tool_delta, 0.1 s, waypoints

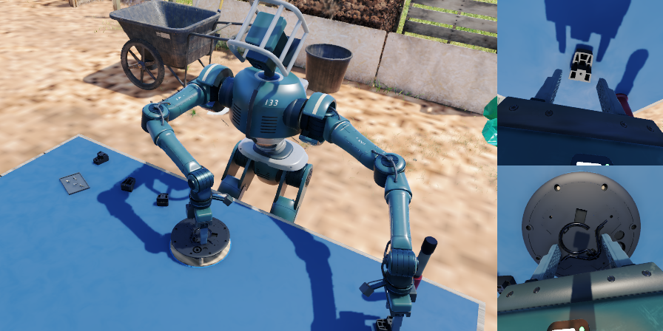R -90 924 936, 0 100 0, 30 0 -95, 70. L 455 922 650, 17 99 -2, 9 0 100, 60. Base. Camera 980, 4 57 82, 100 -7 0

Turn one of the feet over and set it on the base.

R500500498500500500484 L500500499500501499500 B500501500
